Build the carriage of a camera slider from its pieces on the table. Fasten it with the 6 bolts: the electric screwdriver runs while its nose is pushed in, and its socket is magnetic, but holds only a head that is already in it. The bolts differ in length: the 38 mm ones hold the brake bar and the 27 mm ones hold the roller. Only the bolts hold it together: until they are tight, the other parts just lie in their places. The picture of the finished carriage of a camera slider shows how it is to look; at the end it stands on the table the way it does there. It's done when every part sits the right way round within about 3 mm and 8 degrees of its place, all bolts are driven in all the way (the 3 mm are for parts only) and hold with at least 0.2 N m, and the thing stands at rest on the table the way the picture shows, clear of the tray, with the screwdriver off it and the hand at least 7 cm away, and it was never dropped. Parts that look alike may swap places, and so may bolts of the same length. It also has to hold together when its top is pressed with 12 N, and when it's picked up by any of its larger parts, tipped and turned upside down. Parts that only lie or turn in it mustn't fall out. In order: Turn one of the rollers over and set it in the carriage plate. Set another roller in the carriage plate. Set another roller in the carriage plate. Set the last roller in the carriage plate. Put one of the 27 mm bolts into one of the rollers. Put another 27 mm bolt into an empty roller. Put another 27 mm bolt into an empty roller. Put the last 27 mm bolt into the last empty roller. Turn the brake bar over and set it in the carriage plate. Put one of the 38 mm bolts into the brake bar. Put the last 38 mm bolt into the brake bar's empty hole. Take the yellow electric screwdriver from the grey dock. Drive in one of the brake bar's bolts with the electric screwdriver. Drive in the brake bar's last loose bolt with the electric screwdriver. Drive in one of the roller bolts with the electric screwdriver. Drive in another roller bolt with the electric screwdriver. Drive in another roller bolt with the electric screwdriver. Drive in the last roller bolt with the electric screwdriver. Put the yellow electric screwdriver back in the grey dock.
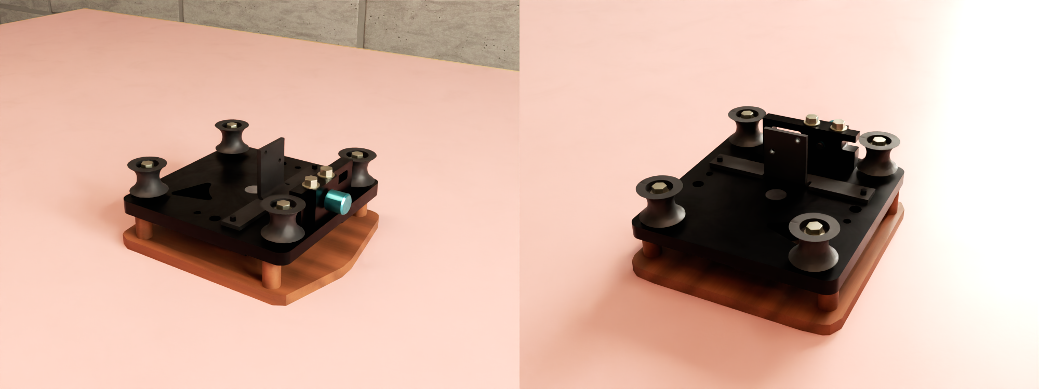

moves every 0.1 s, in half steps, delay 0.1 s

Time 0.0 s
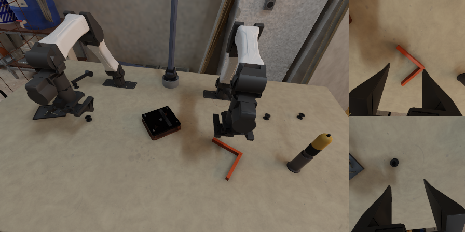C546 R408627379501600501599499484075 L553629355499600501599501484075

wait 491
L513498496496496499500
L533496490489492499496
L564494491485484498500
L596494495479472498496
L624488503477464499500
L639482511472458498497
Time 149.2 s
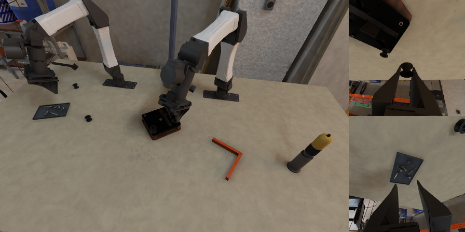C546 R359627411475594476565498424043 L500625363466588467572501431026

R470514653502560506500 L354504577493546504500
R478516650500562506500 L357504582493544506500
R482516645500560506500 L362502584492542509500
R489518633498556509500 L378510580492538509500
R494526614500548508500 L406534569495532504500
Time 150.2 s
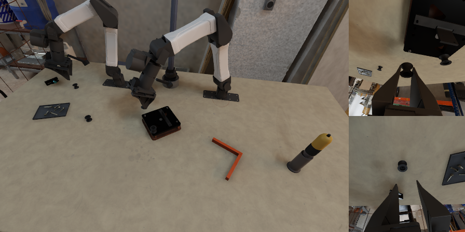C546 R357636450467594494518500402043 L468632387454587480542501409026

hold
hold
hold
hold
R500508506
L500520500
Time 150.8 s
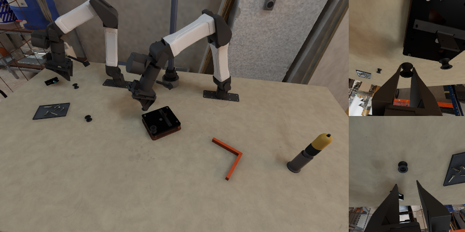C546 R356637450466594494518500402043 L468633387455587480541501409026

hold
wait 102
R495510506501502502500 L501522496
R487524504499498504500 L502534487495500497500
R481542506497496505500 L506548477493500496500
R488562508 L512560478492498494500
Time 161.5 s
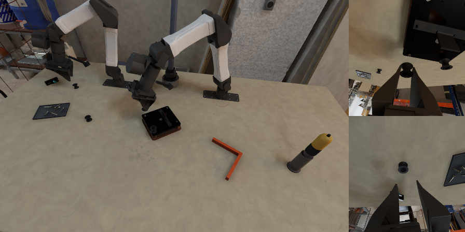C546 R356637450466594494518500402043 L468634387455587480541501409026

R495576512500496500500 L517562478493498492500
R501576510499498498500 L515552479
R502568506
R501556504498498499500
R499544502
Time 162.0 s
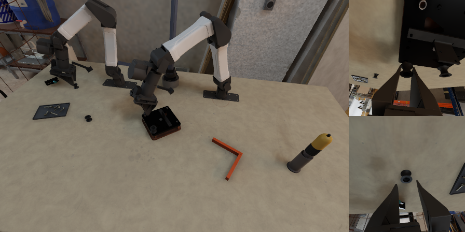C546 R357647452467594494519500402043 L470640386457588478542498409026

R498532501498498499500
hold
hold
hold
hold
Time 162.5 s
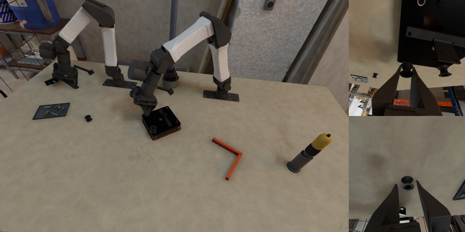C546 R357651452467594494519500402043 L470640385456587477542498409026

hold
hold
hold
hold
hold
hold
hold
hold
L507520494
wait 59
R502510499499500498460 L505518494
R502510499499500498460 L497512503501500498500
R502510499499500498468 L487504514504502499500
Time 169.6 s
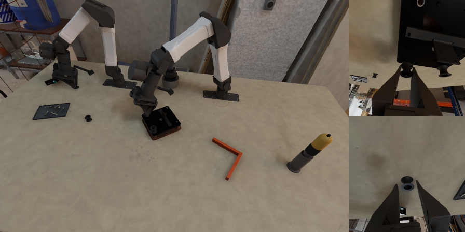C546 R356651453467594494519500402032 L470640385456587477542498409026

L484502517506502500500
hold
hold
hold
hold
hold
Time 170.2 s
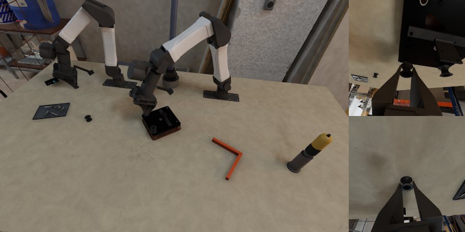C546 R356651452467594494519500402026 L469640386456587478541499409026

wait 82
L495508506
L499516502503498497500
L502526499503494497500
L502532501505492496500
L502536501506490498500
L503538503508490498500
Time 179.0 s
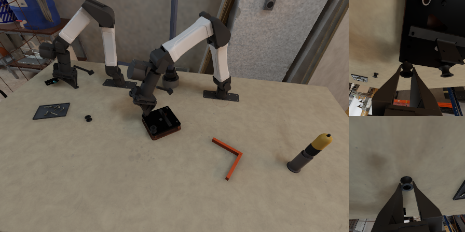C546 R356651452467594494519500402026 L469640386456587479542499409026

L506540505508490498500
L506540505507492496500
L503536503
L496526499504496499500
L488514495502496501500
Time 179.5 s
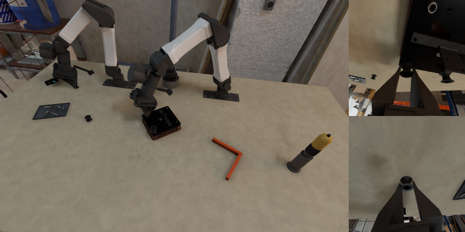C546 R356651452467594494519500402026 L469643387457588479545501411026

L486512494
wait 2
L485514492502498499500
L488516493504498493500
L488516493508500485500
L488518493510500478500
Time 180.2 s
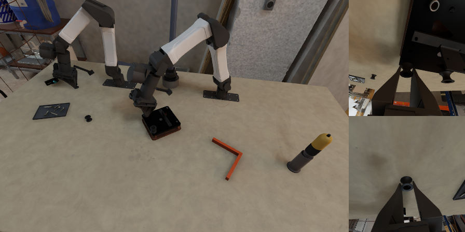C546 R356651452467594494519500402026 L469643386458588479546501411026

L489518493513500473500
L497518497514502471500
L497516497513502473500
L497516497510502478500
hold
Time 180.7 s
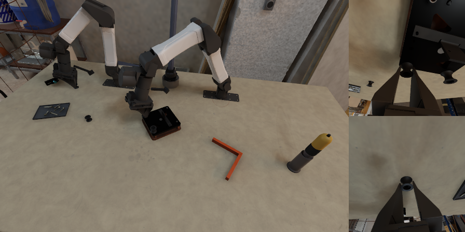C546 R356651452467594494519500402026 L468643386470594486546501411026

hold
hold
L496514495
hold
hold
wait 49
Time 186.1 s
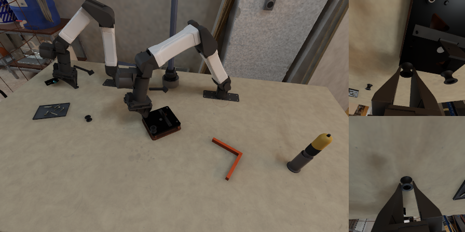C546 R356651452467594493519500402026 L468643386474596488546501411026

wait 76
R504502501 L496510495
R508478498501500496500 L498502494498500501500
R507450489501498496500 L500496494498500501515
R500422471500492500500 L501496496498500501512
R487402448497482505500 L503496497
R482408411496468507500 L509496502501502498500
R491428384495456504500 L514492504503502495500
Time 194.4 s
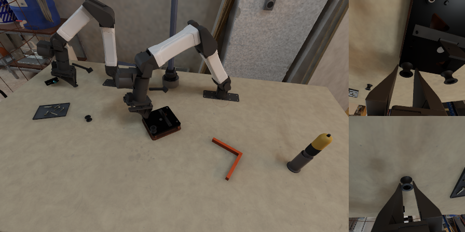C546 R356646450468595493521500402026 L468643386474596488546501411038

R506450365496446499500 L513480502502502493500
R520462354499442496500 L515462494502500493500
R529470350499440496500 L515444473499494496500
R537466349499440496500 L517432443498488501500
R545462349498440499500 L539444411498478501500
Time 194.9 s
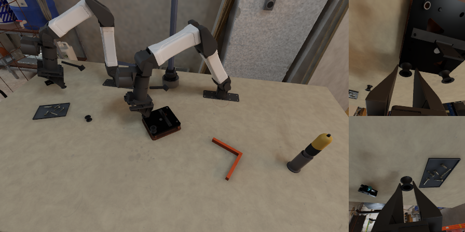C546 R355636429468593482548499412026 L469641386476596489546501411038

R556460352498440501500 L567464387499468498500
R568464355498440501500 L595484376503462495500
R579468358498442499500 L609498376504460493500
R589472363498442499500 L614500379504460493500
R595474370498444499500 L614496383503462495500
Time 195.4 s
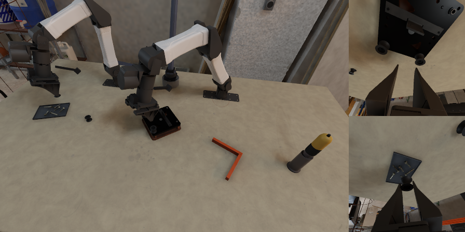C546 R363630404474592470574499433026 L478632369475595483560501420038

R605476375498444499500 L615494389501462498500
R613478381498446499500 L620492392501462498500
R622482389498446499500 L625492401501460498500
R629484393496448499500 L629490406501460498500
R637488399496448499500 L633488413501460498500
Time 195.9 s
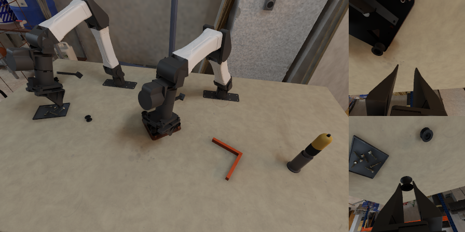C546 R380626382484591461591499459026 L497631350481596478577500437038

R643490404494448500500 L636488418501460498500
R644492409494450500500 L640490423501460498500
R647494417492450500500 L644492428502460499500
R649498425491450498500 L648494436504460499500
R654502434491450498500 L651496445504460499500
